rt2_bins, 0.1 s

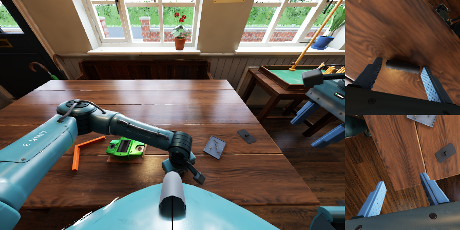R 300 -349 284, 0 1 -100, 100 -7 0, 63. L 292 -22 19, -1 0 -100, -49 87 1, 72. Base. Head 0 43. Camera 112 0 516, 73 0 -68, 0 -100 0

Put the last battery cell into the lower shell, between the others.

0 128 128 128 128 128 128 108 128 128 128 128 128 128 175 128 128 128 128 128
